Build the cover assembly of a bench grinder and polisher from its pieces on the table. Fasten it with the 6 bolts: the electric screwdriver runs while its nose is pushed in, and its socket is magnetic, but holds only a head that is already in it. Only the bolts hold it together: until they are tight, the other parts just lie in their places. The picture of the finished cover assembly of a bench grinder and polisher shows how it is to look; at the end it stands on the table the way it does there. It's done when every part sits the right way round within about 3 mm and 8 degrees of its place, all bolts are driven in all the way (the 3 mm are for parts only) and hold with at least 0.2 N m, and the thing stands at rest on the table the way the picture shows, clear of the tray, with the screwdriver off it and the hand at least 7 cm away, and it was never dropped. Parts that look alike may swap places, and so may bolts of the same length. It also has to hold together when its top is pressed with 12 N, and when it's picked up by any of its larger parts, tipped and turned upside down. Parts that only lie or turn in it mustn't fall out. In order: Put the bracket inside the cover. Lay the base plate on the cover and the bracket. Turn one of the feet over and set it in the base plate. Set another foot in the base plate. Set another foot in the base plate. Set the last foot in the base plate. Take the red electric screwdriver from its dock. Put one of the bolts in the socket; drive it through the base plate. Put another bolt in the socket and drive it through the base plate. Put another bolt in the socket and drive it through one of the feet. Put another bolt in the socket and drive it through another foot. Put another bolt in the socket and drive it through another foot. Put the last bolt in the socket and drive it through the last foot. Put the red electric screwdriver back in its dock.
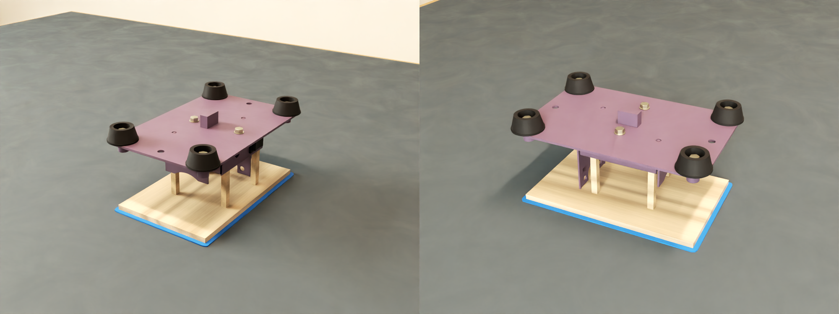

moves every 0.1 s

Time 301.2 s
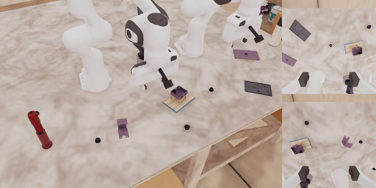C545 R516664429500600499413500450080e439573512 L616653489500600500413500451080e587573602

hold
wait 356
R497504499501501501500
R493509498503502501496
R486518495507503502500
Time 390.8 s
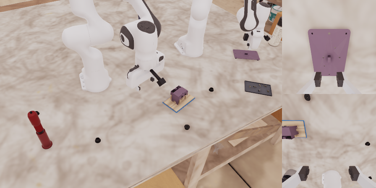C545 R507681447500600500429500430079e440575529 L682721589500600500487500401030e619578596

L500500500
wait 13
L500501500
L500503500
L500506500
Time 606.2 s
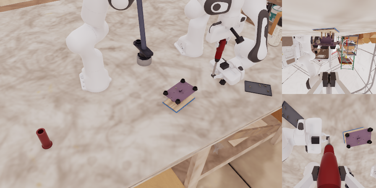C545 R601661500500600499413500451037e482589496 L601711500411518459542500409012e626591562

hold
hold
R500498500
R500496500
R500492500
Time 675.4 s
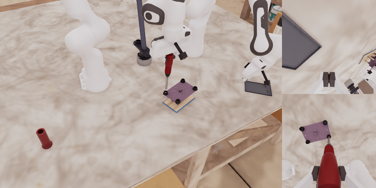C545 R535665474500600499413499451037e432574522 L648722504451587493433458439003e625587568

L478496498505488513500
L477496498506488513500
L477496498507489513500
L477495498507489514500
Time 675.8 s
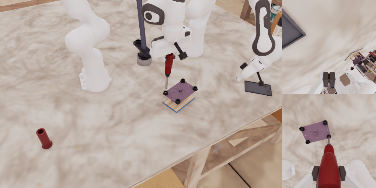C545 R535665474500600499413499451037e432574522 L638720503437577491454453425003e626588568

R503498501 L477495499508489514500
R508497503 L477495499508490513500
R517496506 L476495499508491513500
R526494510 L477494499509491514500
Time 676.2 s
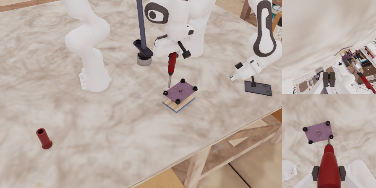C545 R540664476500600499413499451037e435573520 L628718502424564488476456413003e627588567

R536492513 L477494499510491514500
R542490515 L478494498509492514500
R545490517 L477494498510493514500
R547490519 L477494499510493514500
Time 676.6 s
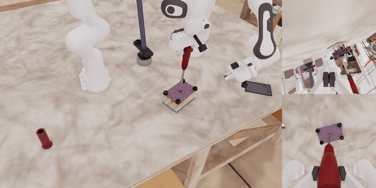C545 R558660483499600499413499451037e446574513 L618715502414549487496467406003e628590566

R547491519 L477495499510494514500
R547491517 L478496498511494514500
R547490516 L478496497511495514500
R547490516 L478495498511495514500
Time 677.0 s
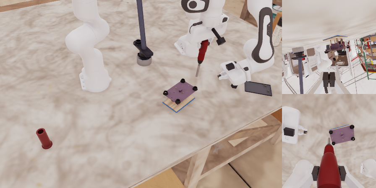C545 R579656491499600499413499451037e461577505 L608713500407533486509484402003e630593563

R547490517 L480496498511495513500
R547490516 L482496498509496511500
R540493514 L486497498507497509500
R529499511 L491498499504498506500
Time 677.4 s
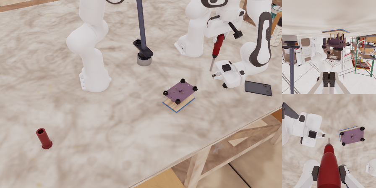C545 R597653498499600499413499451037e477586499 L601712499403520484517499401003e632595561

R517503507500500498500 L496499499502499503500
R507505503 L498499500
R502503501
hold
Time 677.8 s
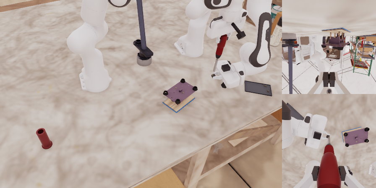C545 R600655499501600499413500451037e481588498 L600711499403518483517500401003e633596561

hold
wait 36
R500500500
R500501500
R499504500
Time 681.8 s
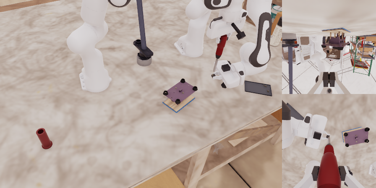C545 R600655499501600499413500451037e481588498 L600712499403518483517500401003e633596561

R499507500
R499509500
R500510500
R500509500
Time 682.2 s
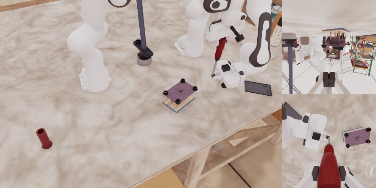C545 R600659499501600499413500451037e481588498 L600711499403518483517500401003e633596561

R499507501
R500505501
R500505500
R500505499
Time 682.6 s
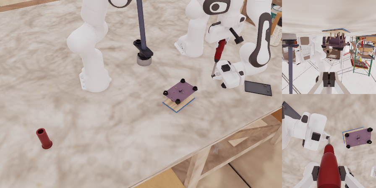C545 R600661500501600499413500451037e481589498 L600712499403519483517500401003e633596561

R500505499
hold
R500503500
hold
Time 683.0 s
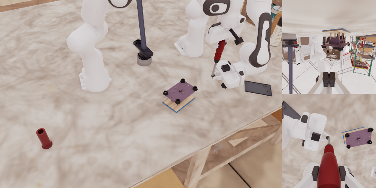C545 R600662499501600499413500451037e482589498 L600712499403519483517500401003e633596561

hold
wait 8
R500501500
R500500500
R500499500
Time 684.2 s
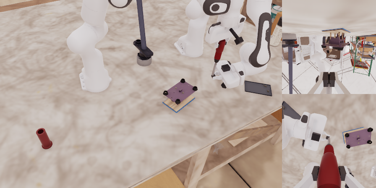C545 R600661500501600499413500451037e482589498 L600712499403518483517500401003e633596561

R500498500 L500499500500500500514
L501500500500500500506
L501500500
hold
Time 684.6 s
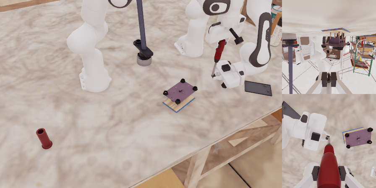C545 R600661500501600499413500451037e482589498 L600711499403518483517500401007e633596561

hold
R500497500
R500495500
R500491500
R500488500
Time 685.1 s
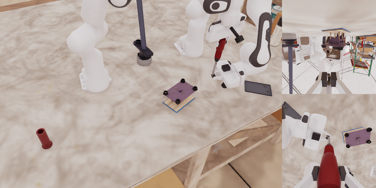C545 R600659499501600499413500451037e481588498 L600712499403518483517500401007e633596561

R500486500
R500487500
R500490500
R500494500
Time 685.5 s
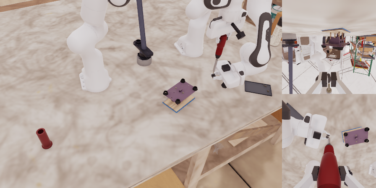C545 R600655499501600499413500451037e481588498 L600712499403518483517500401007e633596561

R500497500
hold
hold
hold
Re501499509 Le496499497
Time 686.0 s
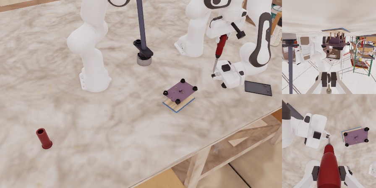C545 R600654499501600499413500451037e480588498 L600712499403518483517500401007e633596561

hold
R500498501
L500500500
hold
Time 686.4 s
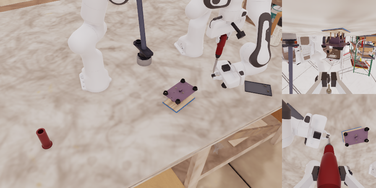C545 R600654500501600499413500451037e481587501 L600712499403518483517500401007e632595560

hold
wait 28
R497500498 L503500500
R492501495 L507501501
R485502490 L514502502
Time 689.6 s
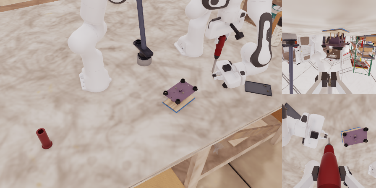C545 R598655498501600499413500451037e479586501 L602712500403518483517500401007e632596560

R478504486 L520502503499501498500
R471506482 L526503504496502493500
R465507479500500501500 L529504504493504489506
R463507477 L529505503492505486500
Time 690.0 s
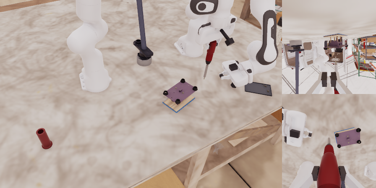C545 R584658490501600499413500450037e469581502 L614713502405529486512491401007e633595562

R465509478 L527505502492505484503
R476509484 L526505503491505484500
R488508492 L525506503491505484504
R496507498 L526506503492506484500
